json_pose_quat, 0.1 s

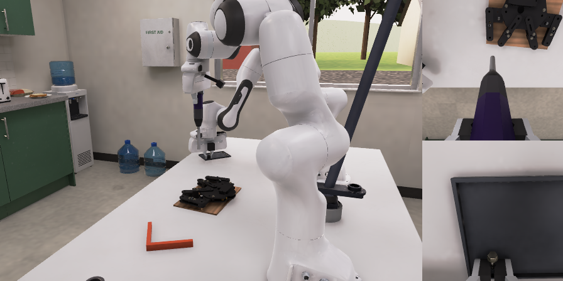R 585 -438 15, 0 0 -100, -74 -67 0, 3. L 505 -115 358, 2 0 -100, 0 100 0, 34. Camera 18 1080 545, 33 -91 -26, -94 -34 -1
{"right": {"position": [0.585, -0.438, 0.015], "rotation": [0.000, 0.914, -0.406, 0.000], "gripper": 0.003}, "left": {"position": [0.505, -0.115, 0.358], "rotation": [0.010, 0.001, 1.000, -0.001], "gripper": 0.034}}

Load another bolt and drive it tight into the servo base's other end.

{"right": {"position": [0.585, -0.438, 0.023], "gripper": 0.000}, "left": {"position": [0.505, -0.115, 0.359], "gripper": 0.024}}
